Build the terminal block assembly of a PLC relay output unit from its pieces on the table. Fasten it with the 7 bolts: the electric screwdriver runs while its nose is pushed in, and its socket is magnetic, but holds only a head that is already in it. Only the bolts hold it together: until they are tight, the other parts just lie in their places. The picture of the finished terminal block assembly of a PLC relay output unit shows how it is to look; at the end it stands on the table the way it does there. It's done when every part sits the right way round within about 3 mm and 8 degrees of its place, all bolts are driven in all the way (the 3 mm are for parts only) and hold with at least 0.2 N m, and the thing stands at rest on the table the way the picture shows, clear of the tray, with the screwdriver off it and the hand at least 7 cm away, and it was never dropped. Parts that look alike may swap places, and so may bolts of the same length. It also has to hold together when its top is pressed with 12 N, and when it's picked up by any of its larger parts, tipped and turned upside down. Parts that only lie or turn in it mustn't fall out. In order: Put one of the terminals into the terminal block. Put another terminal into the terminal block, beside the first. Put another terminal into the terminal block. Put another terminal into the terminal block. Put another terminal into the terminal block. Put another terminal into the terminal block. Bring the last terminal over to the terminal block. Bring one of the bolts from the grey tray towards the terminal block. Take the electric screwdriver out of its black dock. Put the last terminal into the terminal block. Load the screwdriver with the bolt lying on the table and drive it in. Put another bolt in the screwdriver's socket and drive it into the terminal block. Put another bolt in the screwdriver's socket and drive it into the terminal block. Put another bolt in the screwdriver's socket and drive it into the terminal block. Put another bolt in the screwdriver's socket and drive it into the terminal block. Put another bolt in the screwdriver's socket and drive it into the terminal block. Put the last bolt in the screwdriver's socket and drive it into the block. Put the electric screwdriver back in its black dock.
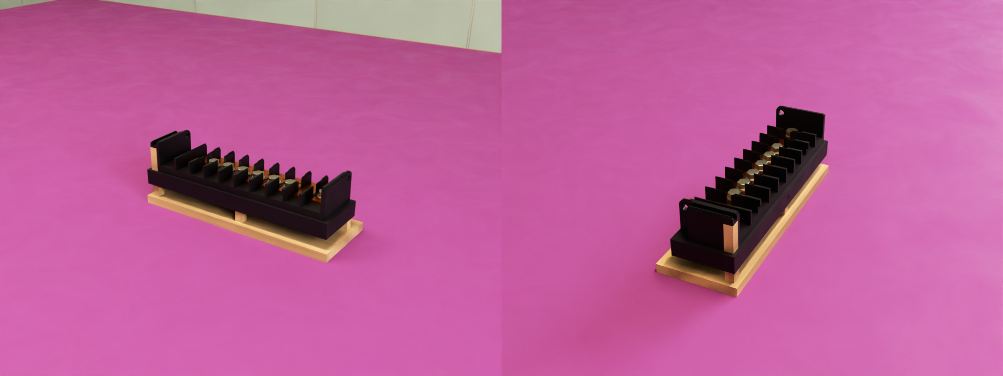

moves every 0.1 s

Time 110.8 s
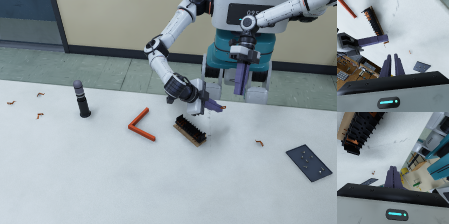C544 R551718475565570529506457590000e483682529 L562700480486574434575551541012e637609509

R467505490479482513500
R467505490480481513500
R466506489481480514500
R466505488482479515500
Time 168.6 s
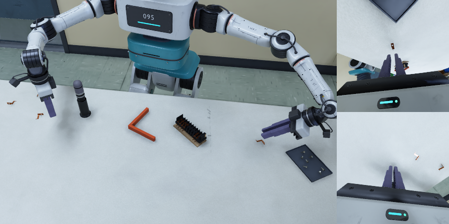C544 R381723471494600497448500585006e365667545 L590730450432570523470503405015e602657503

L497504500500498500500
L495508500500497500500e505505507
L493512501500496500500
L492513502500496500500
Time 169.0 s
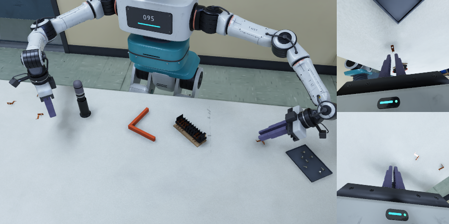C544 R381724471494600497448500585006e365668544 L588733451431570520474503403015e605659506

L491511502
L493509502
L494507501
L496505501
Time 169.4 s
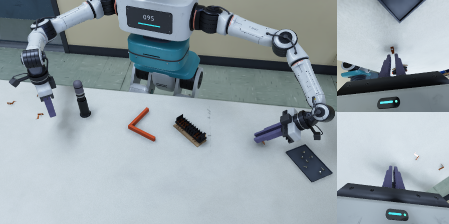C544 R381723471494600497448500585006e365668544 L584738452431570519476503403015e606659508

L497504501
L498503501
L499502501
L499501501
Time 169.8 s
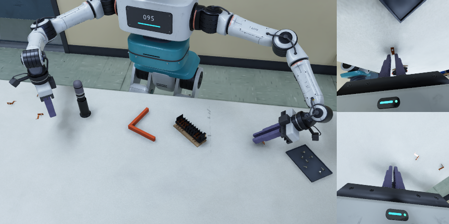C544 R381723471494600497448500585006e365668544 L584739452431570519476503403015e606659508

hold
hold
hold
L500500500500499500486
hold
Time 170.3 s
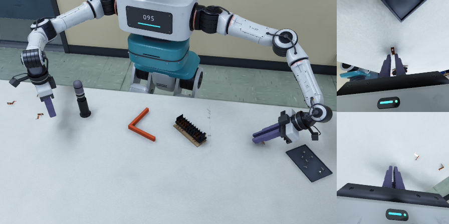C544 R381723471494600497448500585006e365668544 L584739452431570519477503403015e606659508

hold
hold
hold
hold
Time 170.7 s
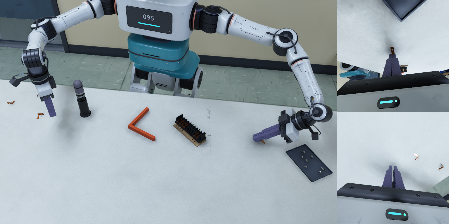C544 R381723471494600497448500585006e365668544 L584739452431570519477503403000e606659509

hold
hold
hold
hold
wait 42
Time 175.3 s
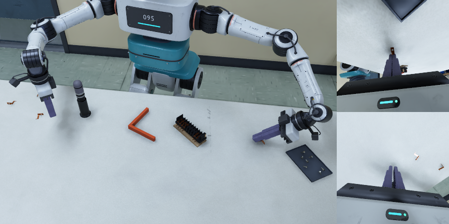C544 R381723471494600497448500585006e365668544 L584739452431570519477503403000e606659509

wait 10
R500500500500500500508
R499500501500504500500 L501498499
R498501502500508500500 L503495499
R497501503500516500500 L504488498499501500500
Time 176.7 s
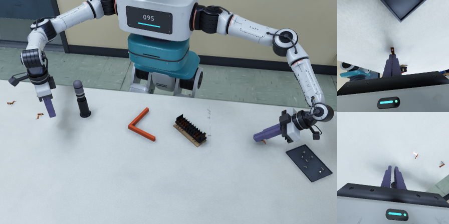C544 R381724472494600497456500590014e364668545 L584737452431570519477503403000e606659508

R495501505500524500500 L505482497498502500500
R494502507500532500500 L503480497494506500500
R492504507499537500500 L499482499489512501500
R492504508499540499500 L492488501483518501500
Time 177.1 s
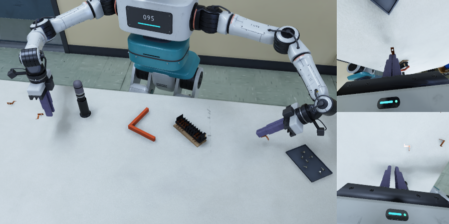C544 R377725474494600500506501600014e363669548 L585729450433572518464490407000e608658511

R493504509500541499500 L486494502479523501500
R493503509500540500500 L483497501476526501500
R493504508500540500500 L482499501475528501500
R492503508500540499500 L482500503476530501500
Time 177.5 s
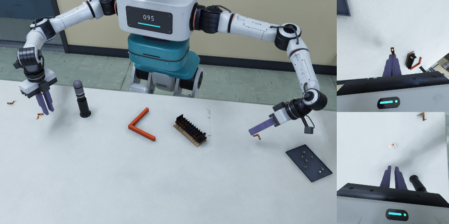C544 R372726477495600503563501578014e361671552 L575726450440578517431460439000e611658517

R492503508500540499500 L481500504476530501500
R493504508500540500500 L480500503477530501500
R493503508500540500500 L480499503478531501500
R493503509500541500500 L480499503478532501500
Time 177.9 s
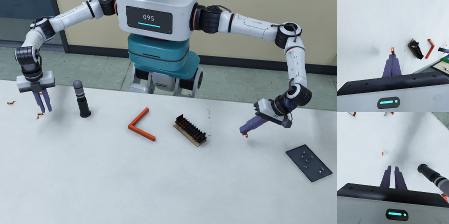C544 R368728482499600505596500526014e359673555 L565725452447583516415448494000e612658519

R492503509500541500500 L480499503478532501500
R493503508500540500500 L481499503479532500500
R493505507500540500500 L482499501480532500500
R492504507500540500500 L482500501481533500500
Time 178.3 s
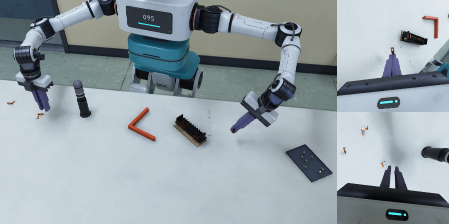C544 R364729486501600504594500465014e358675559 L555724454455588513427455552000e612658520

R492503509500540500500 L481500502482534499500
R492503509500541500500 L481499503482534499500
R491504508500541499500 L481499503483534499500e497494494
R493504508501537499500 L481499503484535499500
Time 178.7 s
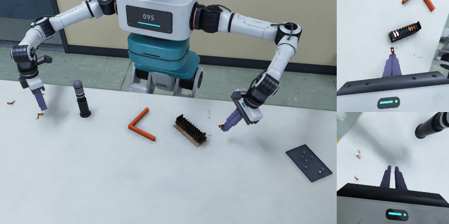C544 R361731491504600502561499421014e356676563 L547723457462592510459474588000e611657517

R494504506501532500500 L481500503484535499500
R496503505500524500500 L482500502485535499500
R497501503500516500500 L482498502486536498500
R498501501500508500500 L482497502487536498500
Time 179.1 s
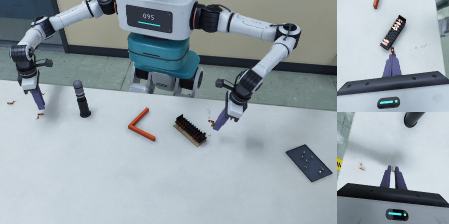C544 R359732493505600501526500403014e356676566 L538723461471595507520499598000e609655513

L482498502488536498500
L482498503488536498500e491493486
Re501503499 L482499503489536497500
L482499502489537497500e489493484
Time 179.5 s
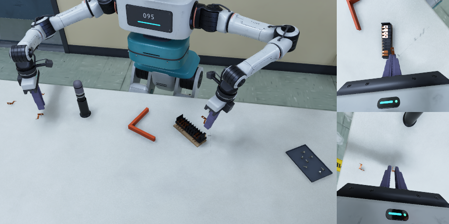C544 R359732494505600501525499403014e356677566 L532723463478598504569512571000e605653506

Re500503499 L481498502490538497500
L481498502491537497500e486491483
L481500503493537497500
R500499500 L481498502493538497500
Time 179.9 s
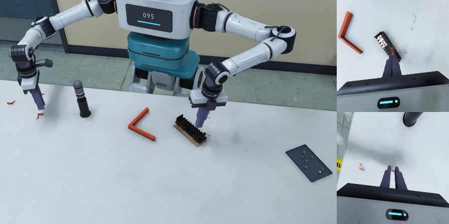C544 R359732493505600501526499403014e356676566 L525723464485599502597515519000e599650499

L482501503494538496500
L481500502494537496500e480493482
L480499502495537496500
L481499501496537496500
